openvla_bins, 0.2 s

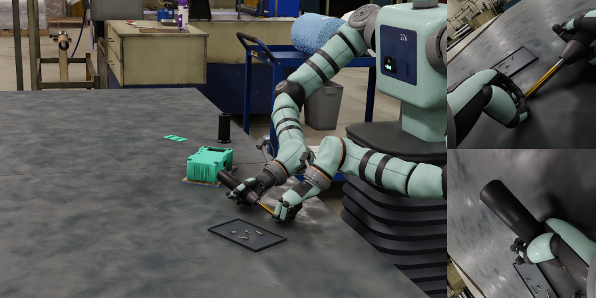R 19 107 1537, -70 4 -71, -30 89 35, 0, tips 14 46 99, 20 41 104, 3 28 100. L 137 172 1497, -24 87 43, 71 -14 69, 0, tips 16 -35 88, 16 -46 90, 6 -36 57. Base. Camera 566, 3 -96 -27

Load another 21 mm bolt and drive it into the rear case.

129 128 127 128 128 128 0 128 128 128 128 128 128 128 128 128 128 128 128 128 128 128 0 128 128 128 128 128 128 128 128 128 128 128 128
